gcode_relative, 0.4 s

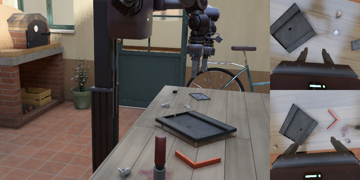R 415 -300 1092, 0 0 -100, 0 -100 0, 110. L 425 66 1039, -6 -3 -100, -13 99 -2, 50. Base. Camera 531 -1649 1367, -26 93 -26, 96 28 1

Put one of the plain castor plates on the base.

T1 G91 G1 X0.0 Y0.4 Z0.1
T2 G91 G1 X-51.1 Y38.3 Z-54.5 A-0.7 B2.0 C4.6 S49.8
